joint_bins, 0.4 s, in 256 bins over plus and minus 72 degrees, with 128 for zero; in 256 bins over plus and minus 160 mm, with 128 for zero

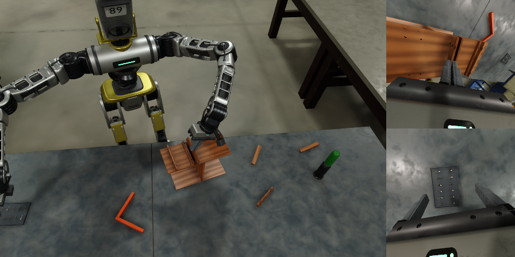R joints 86 71 -105 64 -105 79 100, 409 -624 862, -14 -35 -93, -97 21 6, 110. L joints 109 36 -117 77 -50 66 28, 529 150 984, -1 -41 -91, -2 -91 41, 3. Torso joints 398. Base. Camera 1083 -109 1880, -57 26 -78, 38 92 3

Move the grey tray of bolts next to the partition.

123 123 128 114 128 122 132 255 128 128 128 128 128 128 128 0 128 128 128 128
